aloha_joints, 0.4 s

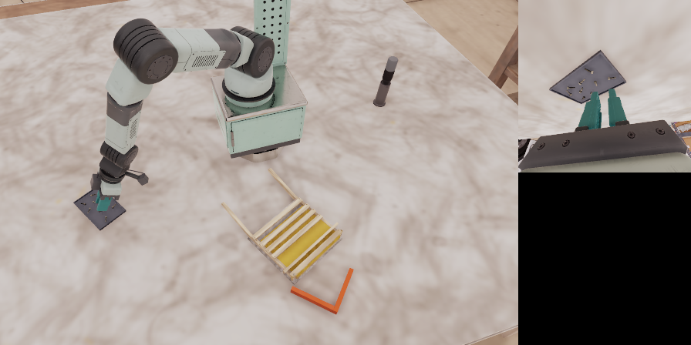R joints 53 56 -20 113 -19 -15 45, 155 -536 62, 3 -48 -88, 100 7 -1, 17. Camera 901 -280 1010, -59 19 -78, 30 95 0
[0.925, 0.985, -0.356, 1.972, -0.328, -0.259, 0.781, 0.19]

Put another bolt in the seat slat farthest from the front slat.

[0.972, 1.065, -0.358, 1.909, -0.324, -0.308, 0.775, 0.14]
